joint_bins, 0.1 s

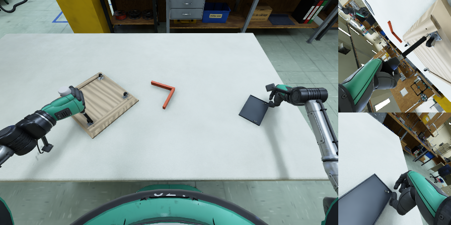R joints 8 33 8 89 20 -56 19, 518 -470 26, 7 -3 -100, 92 -38 8, 1, tips 18 35 106, 19 59 108, 7 43 74, -10 40 66, -21 39 59. L joints -39 53 16 122 -25 4 -22, 461 342 166, 96 27 -9, -25 95 17, 0, tips 35 -64 102, 20 -38 67, 6 -37 67, -9 -33 62, -22 -32 59. Torso joints 280. Base. Head 0 52. Camera 112 0 561, 54 0 -84, 0 -100 0

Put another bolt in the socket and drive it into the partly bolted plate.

128 128 128 128 128 128 128 2 128 128 128 128 128 128 128 128 128 128 128 128 128 128 128 128 128 128 128 128 128 128 0 128 128 128 128 128 128 128 128 128 128 128 128 128 128 128 128 128 128 128 128 128
